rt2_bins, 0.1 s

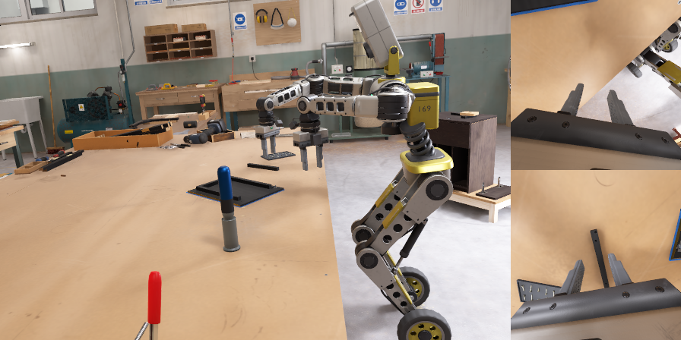R 550 -70 80, -1 0 -100, 54 84 0, 45. L 355 353 122, -1 0 -100, -85 -52 1, 45. Base. Camera 317 1846 521, 15 -95 -26, -99 -13 -8

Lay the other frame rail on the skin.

0 128 129 128 128 127 128 151 128 128 128 128 128 128 151 128 128 128
